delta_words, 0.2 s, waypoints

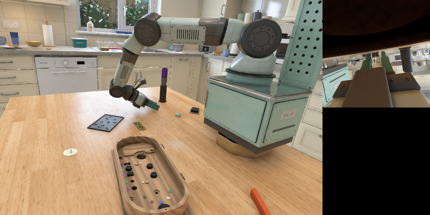R -7 352 969, 82 47 32, -37 1 93, 30. Camera 370, 2 35 94, 100 -7 0

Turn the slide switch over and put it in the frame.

R right 0 close 1
